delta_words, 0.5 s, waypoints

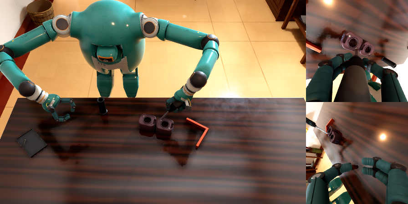R -393 1023 761, 69 72 -7, -62 55 -57, 20, tips 0 -19 130, 12 18 131, -12 18 130. L 103 1004 787, -42 90 4, -89 -41 -18, 24, tips 0 20 145, 12 -19 147, -12 -23 147. Base. Camera 1935, 1 77 64, 100 -1 0

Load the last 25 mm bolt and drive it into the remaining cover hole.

R left 13 up 11 near 3 tipaway 18 cw 22 tipleft 4 close 2t500501500i500500500m500498500 L up 27 away 3 tipnear 1 close 15t500482492i500515494m500517494 B500500500
